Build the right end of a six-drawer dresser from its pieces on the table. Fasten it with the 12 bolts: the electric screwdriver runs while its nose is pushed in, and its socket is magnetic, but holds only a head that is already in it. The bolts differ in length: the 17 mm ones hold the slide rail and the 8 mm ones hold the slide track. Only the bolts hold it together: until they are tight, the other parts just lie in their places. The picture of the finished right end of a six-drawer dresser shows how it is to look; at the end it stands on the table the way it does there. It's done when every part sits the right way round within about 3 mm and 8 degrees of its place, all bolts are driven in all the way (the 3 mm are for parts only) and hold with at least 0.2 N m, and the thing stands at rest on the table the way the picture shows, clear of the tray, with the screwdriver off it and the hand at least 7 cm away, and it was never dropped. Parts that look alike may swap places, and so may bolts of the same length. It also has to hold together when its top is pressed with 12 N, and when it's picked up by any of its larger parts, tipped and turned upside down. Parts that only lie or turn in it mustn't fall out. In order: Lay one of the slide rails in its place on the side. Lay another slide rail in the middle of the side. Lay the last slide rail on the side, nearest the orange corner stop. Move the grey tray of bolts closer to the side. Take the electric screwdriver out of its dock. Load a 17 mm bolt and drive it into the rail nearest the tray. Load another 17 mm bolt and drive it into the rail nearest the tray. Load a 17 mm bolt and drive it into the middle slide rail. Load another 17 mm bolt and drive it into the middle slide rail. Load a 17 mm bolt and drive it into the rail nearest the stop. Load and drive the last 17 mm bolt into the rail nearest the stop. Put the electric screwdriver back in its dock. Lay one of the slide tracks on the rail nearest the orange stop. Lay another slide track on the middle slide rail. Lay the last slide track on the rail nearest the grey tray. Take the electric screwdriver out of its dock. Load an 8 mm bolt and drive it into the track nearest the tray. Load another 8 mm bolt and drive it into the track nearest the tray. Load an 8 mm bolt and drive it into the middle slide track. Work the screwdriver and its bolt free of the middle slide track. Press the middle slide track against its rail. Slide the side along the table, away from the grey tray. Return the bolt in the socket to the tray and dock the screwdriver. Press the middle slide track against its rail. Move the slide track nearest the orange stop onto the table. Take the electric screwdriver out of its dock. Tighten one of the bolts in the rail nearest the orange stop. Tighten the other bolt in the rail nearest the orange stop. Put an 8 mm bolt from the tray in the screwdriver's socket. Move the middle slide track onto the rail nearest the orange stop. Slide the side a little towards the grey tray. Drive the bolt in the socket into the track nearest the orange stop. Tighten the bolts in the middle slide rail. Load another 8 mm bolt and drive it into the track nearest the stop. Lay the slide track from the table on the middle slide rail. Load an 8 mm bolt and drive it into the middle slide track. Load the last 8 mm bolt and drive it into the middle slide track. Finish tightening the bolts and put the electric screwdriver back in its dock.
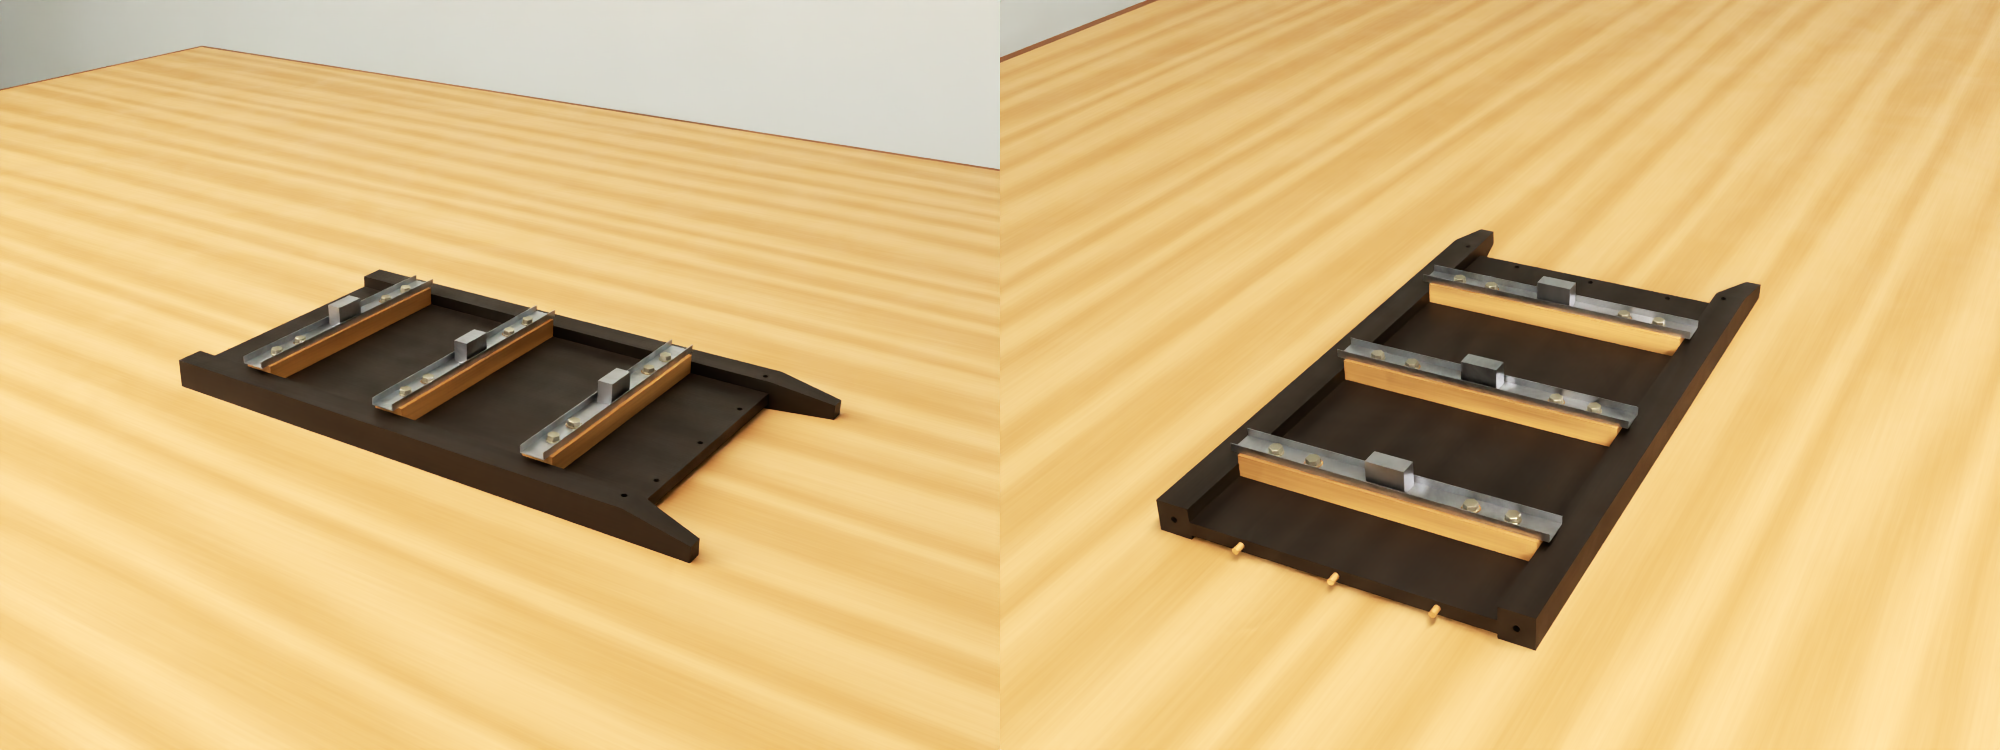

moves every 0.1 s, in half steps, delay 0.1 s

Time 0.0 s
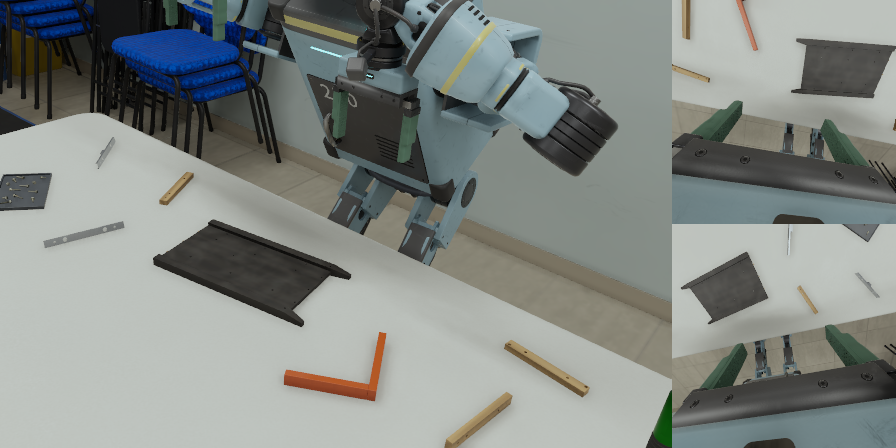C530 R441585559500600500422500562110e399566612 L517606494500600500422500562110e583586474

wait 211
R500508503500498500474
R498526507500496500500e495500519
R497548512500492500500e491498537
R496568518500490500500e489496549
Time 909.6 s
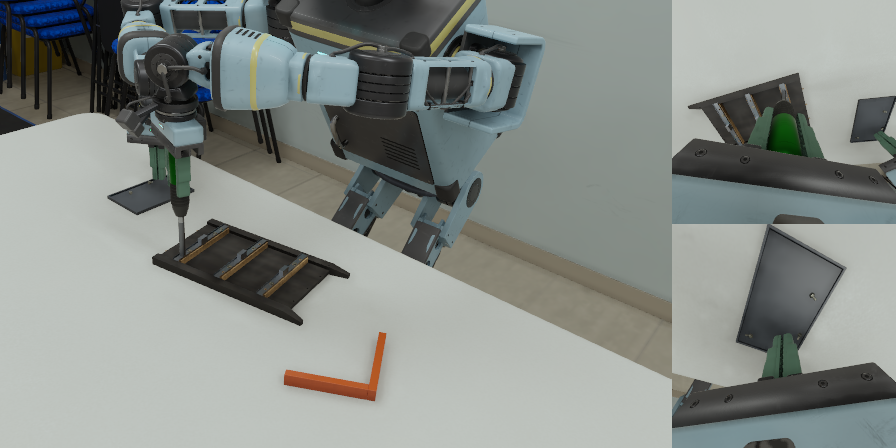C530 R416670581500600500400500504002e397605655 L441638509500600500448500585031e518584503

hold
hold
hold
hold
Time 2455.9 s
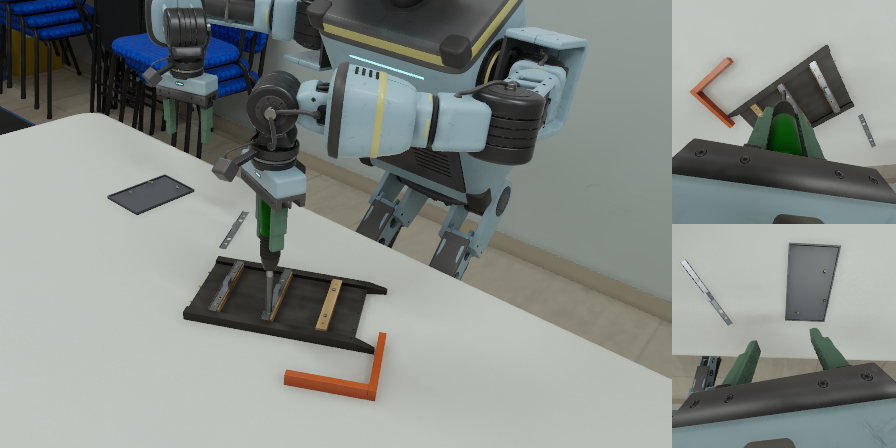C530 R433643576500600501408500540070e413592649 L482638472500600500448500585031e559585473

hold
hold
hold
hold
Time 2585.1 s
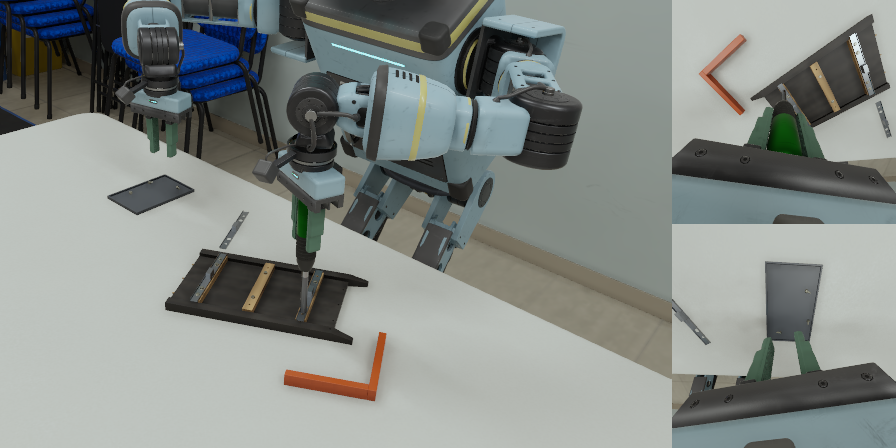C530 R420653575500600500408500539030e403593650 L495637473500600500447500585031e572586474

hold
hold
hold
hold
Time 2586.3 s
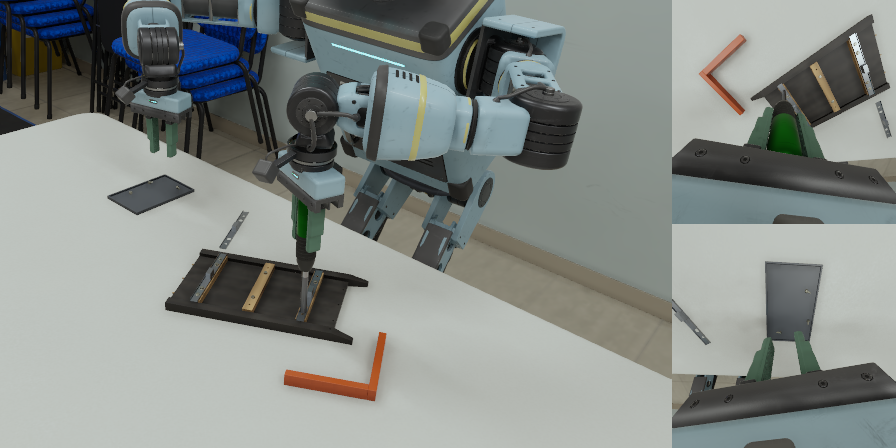C530 R420653575500600500408500539030e403593650 L495637473500600500447500585031e572586474

hold
hold
hold
hold
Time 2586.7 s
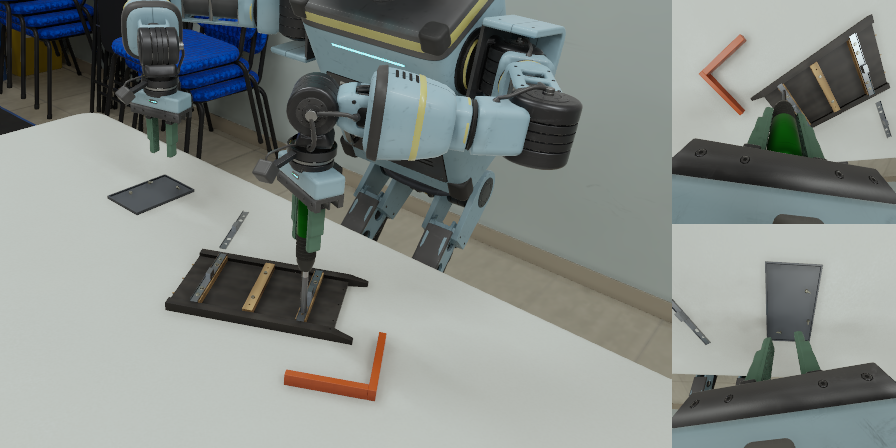C530 R420653575500600500408500539030e403593650 L495637473500600500447500585031e572586474

hold
hold
hold
hold
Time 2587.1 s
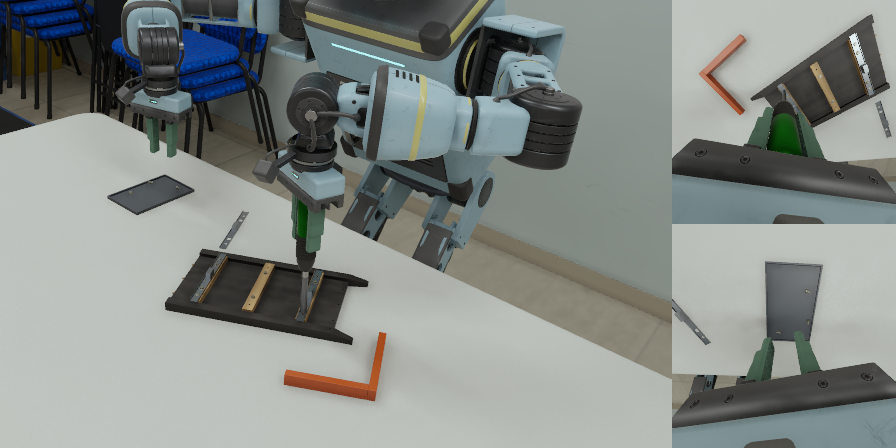C530 R420653575500600500408500539030e403593650 L495637473500600500447500585031e572586474

hold
hold
L499502498
L498502497
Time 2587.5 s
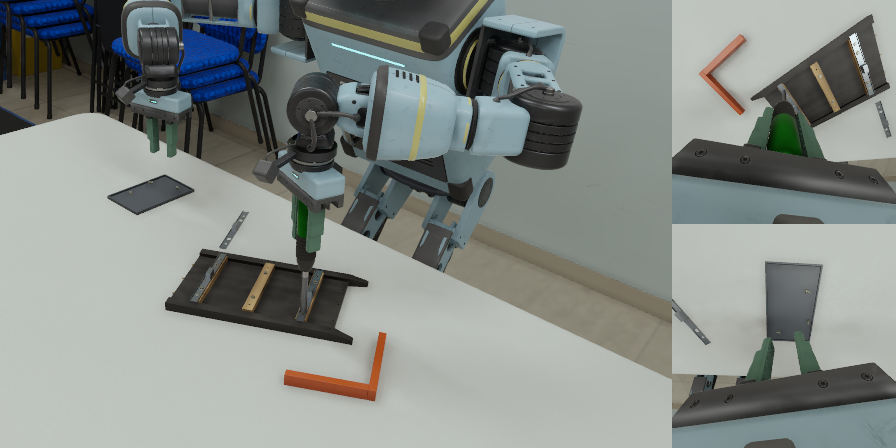C530 R420653575500600500408500539030e403593650 L495637473500600500447500585031e572586474

hold
hold
hold
hold
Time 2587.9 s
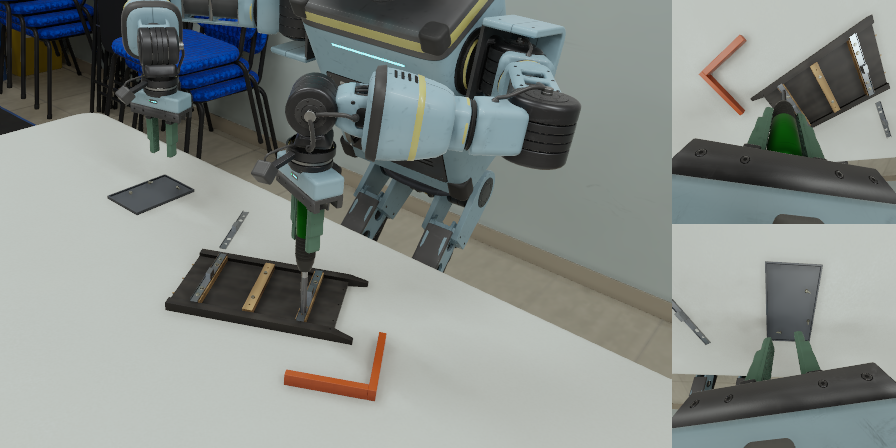C530 R420653575500600500408500539030e403593650 L495638473501600500447500585031e572586474

hold
hold
hold
hold
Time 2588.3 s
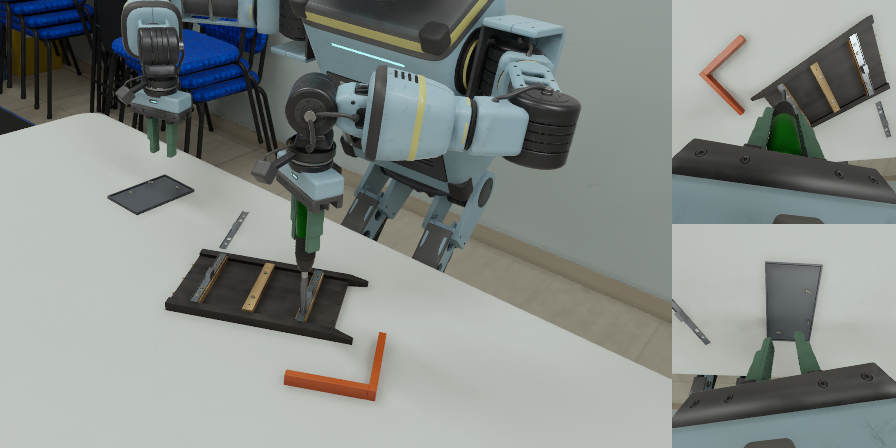C530 R420653575500600500408500539030e403593650 L495637473501600500447500585031e572586474

hold
hold
hold
hold
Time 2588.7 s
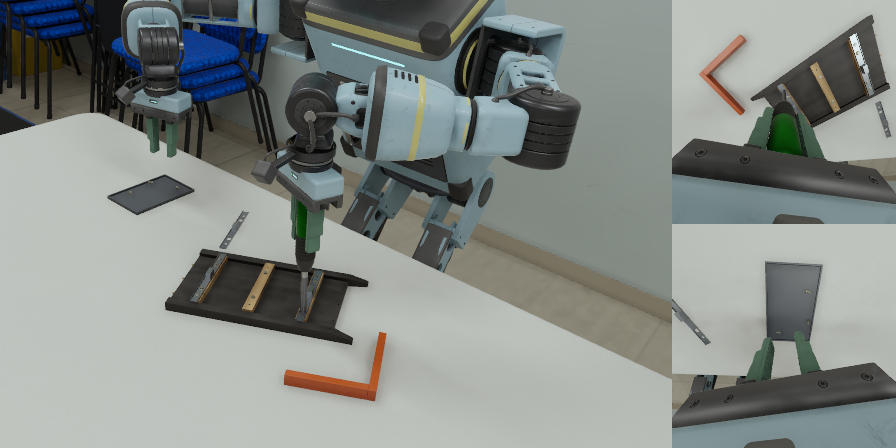C530 R420653575500600500408500539030e403593650 L495637473501600500447500585031e572586474

hold
hold
hold
hold
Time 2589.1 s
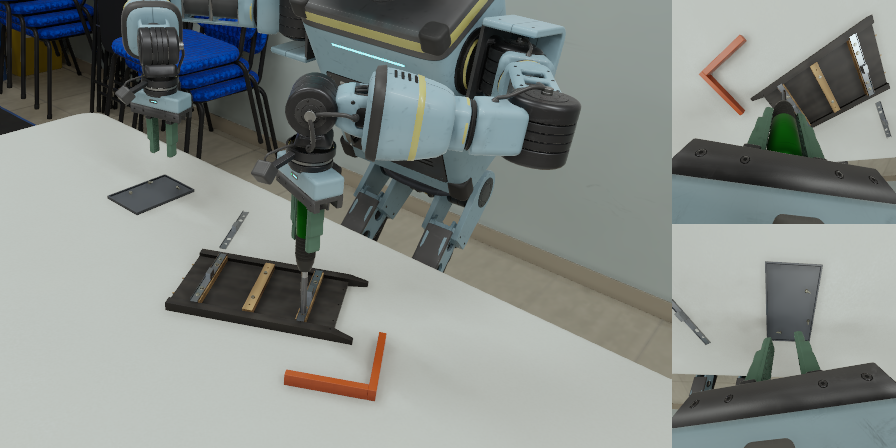C530 R420653575500600500408500539030e403593650 L495637473501600500447500585031e572586474

hold
hold
hold
hold
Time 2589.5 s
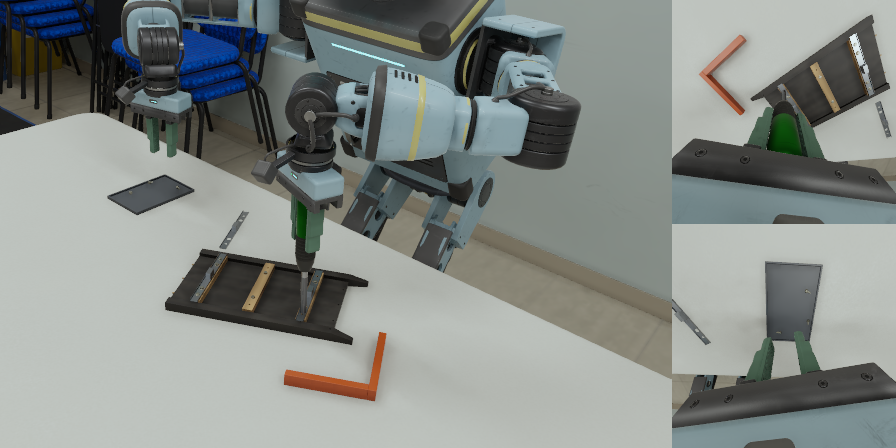C530 R420653575500600500408500539030e403593650 L495637473501600500447500585031e572586474

hold
hold
hold
hold
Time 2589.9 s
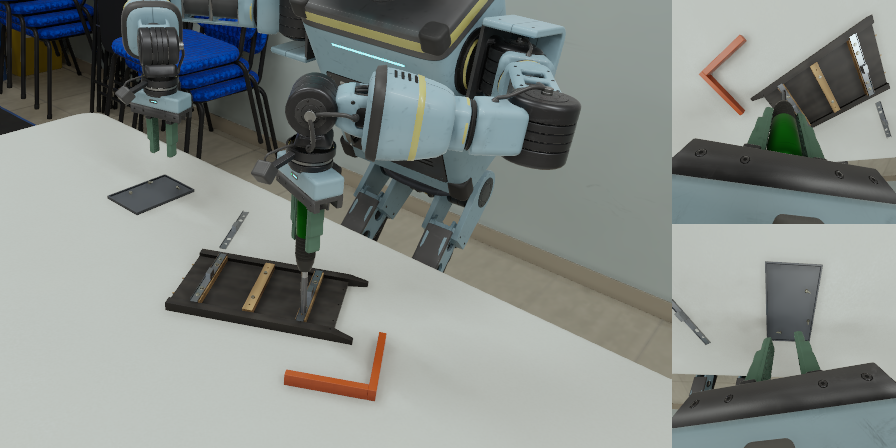C530 R420653575500600500408500539030e403593650 L495637473501600500447500585031e572586474

hold
hold
hold
hold
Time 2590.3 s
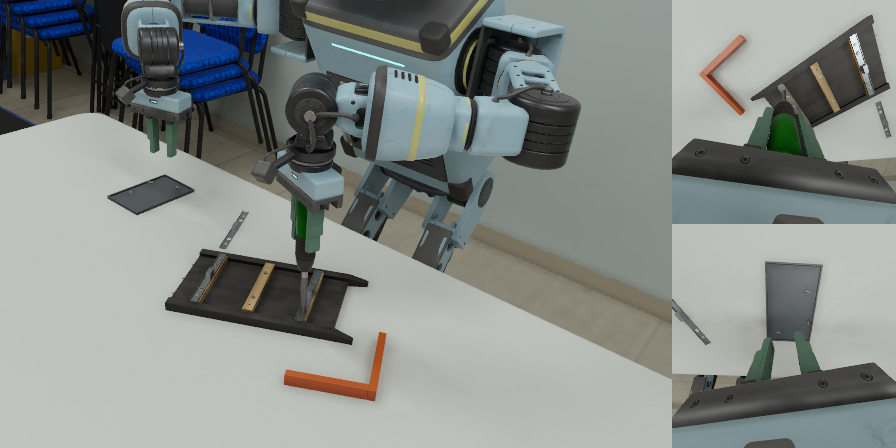C530 R420653575500600500408500539030e403593650 L495637473501600500447500585031e572586474

L497502500
hold
hold
hold
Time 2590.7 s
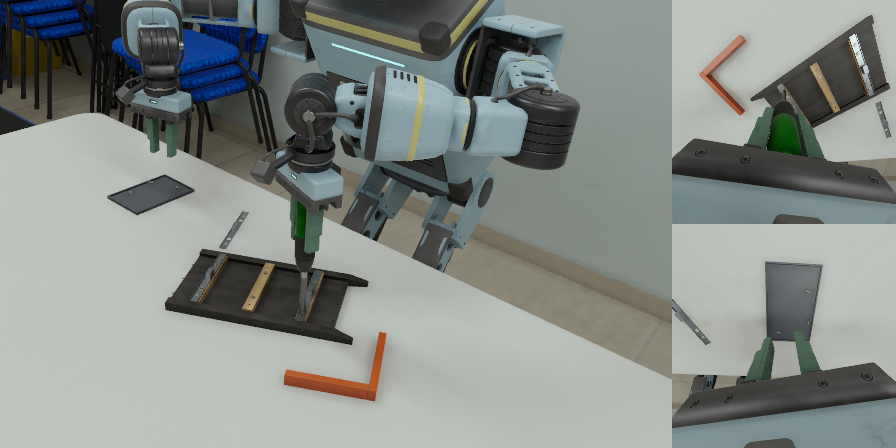C530 R420653575500600500408500539030e403593650 L495638473501600500447500585031e571586474

hold
hold
hold
hold
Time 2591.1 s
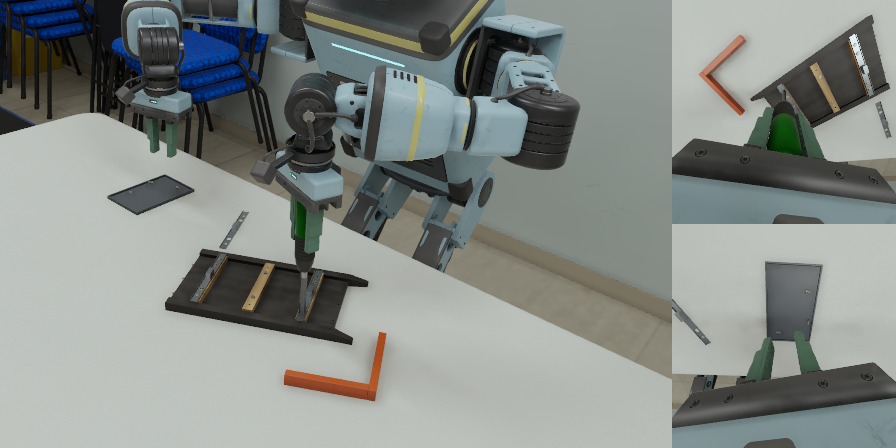C530 R420653575500600500408500539030e403593650 L495638473501600500447500585031e571586474

hold
hold
hold
hold
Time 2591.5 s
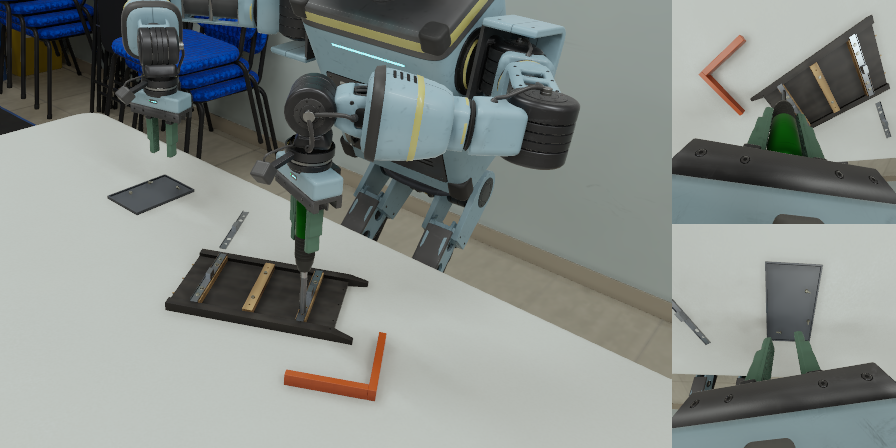C530 R420653575500600500408500539030e403593650 L495638473501600500447500585031e571586474

hold
hold
hold
hold
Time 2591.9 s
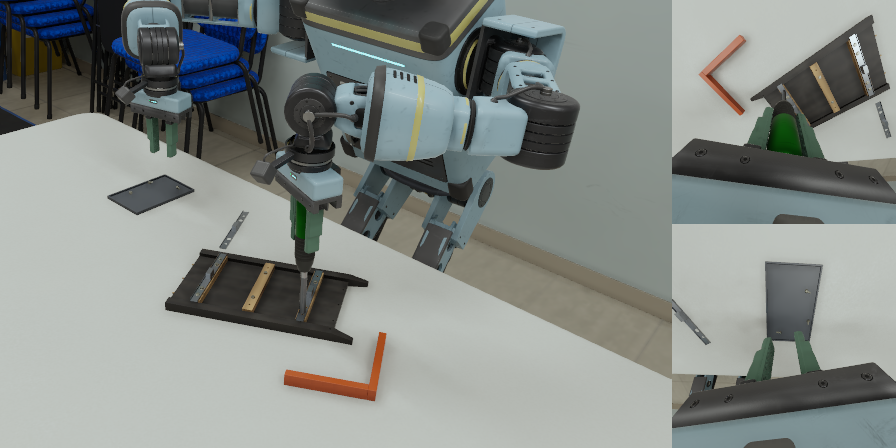C530 R420653575500600500408500539030e403593650 L495638473501600500447500585031e571586474

hold
hold
hold
hold
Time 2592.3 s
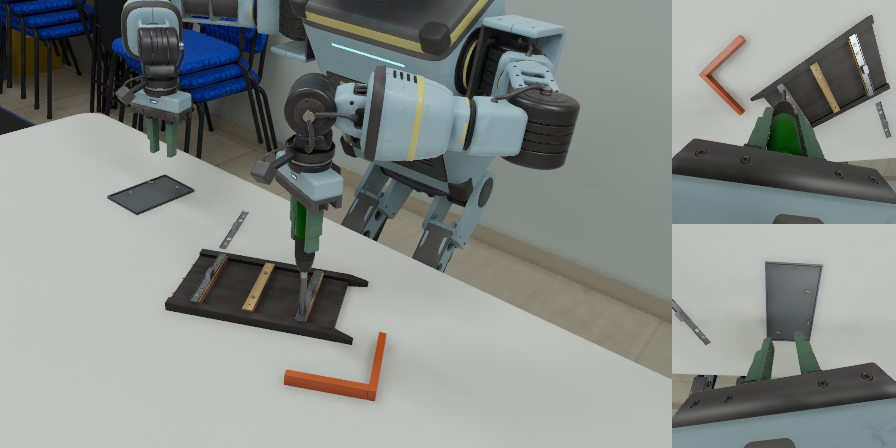C530 R420653575500600500408500539030e403593650 L495638473501600500447500585031e571586474

hold
hold
hold
hold
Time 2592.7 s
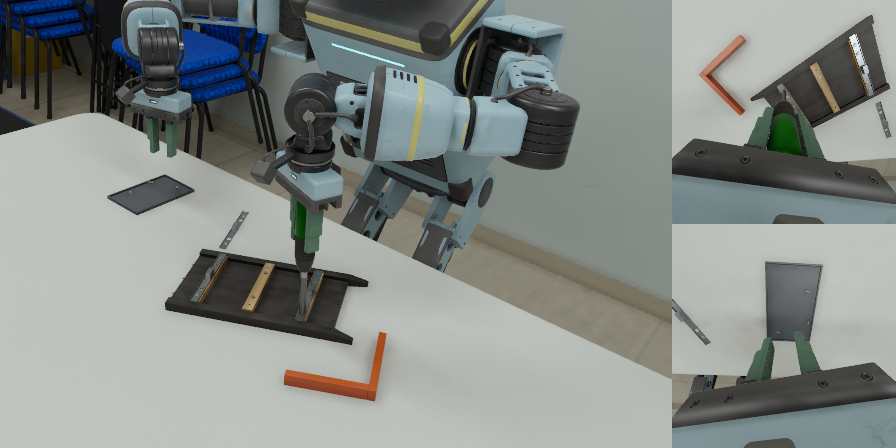C530 R420653575500600500408500539030e403593650 L495638473501600500447500585031e571586474

hold
hold
hold
hold
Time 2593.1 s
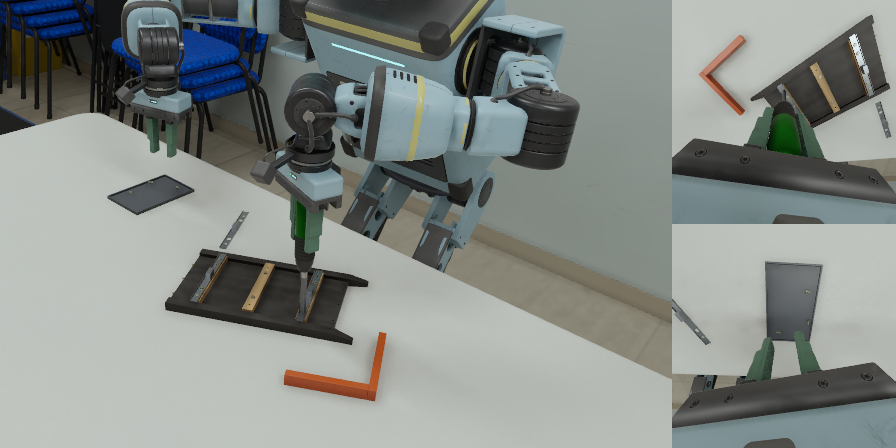C530 R420653575500600500408500539030e403593650 L495638473501600500447500585031e571586474

hold
hold
hold
hold
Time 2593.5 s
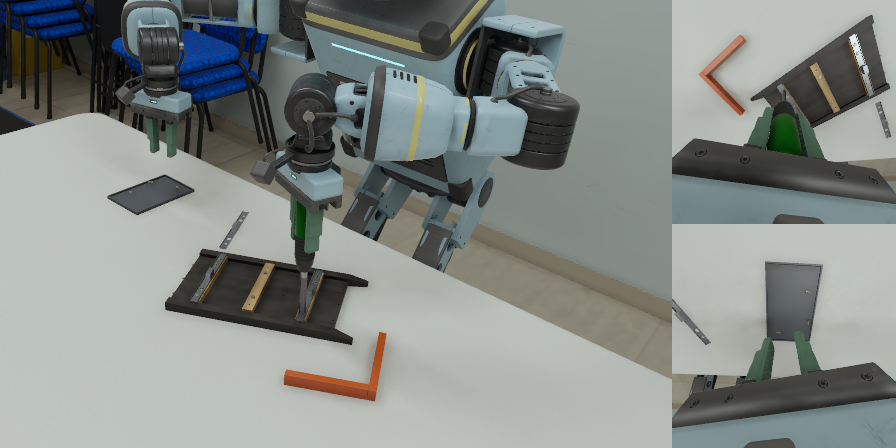C530 R420653575500600500408500539030e403593650 L495638473501600500447500585031e571586474

hold
hold
hold
hold
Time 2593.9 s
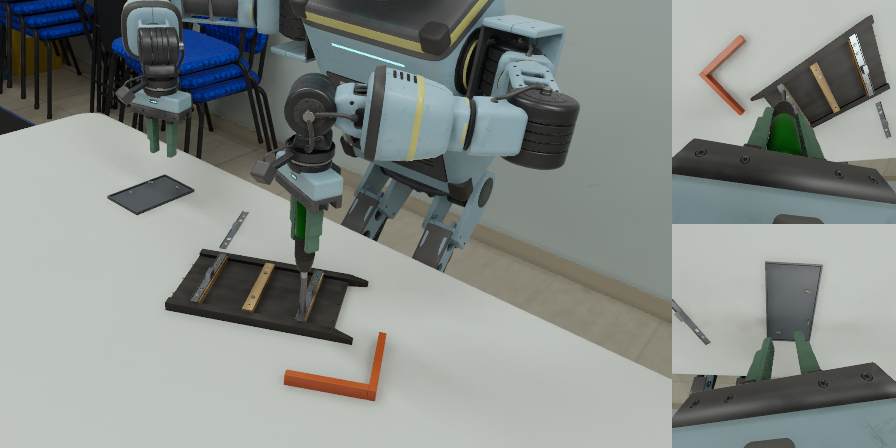C530 R420653575500600500408500539030e403593650 L495638473501600500447500585031e571586474

hold
hold
hold
hold
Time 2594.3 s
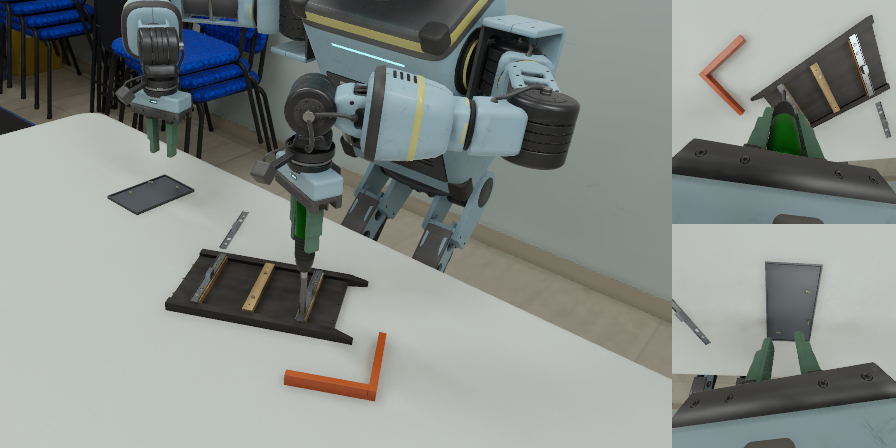C530 R420653575500600500408500539030e403593650 L495638473501600500447500585031e571586474

hold
hold
hold
hold
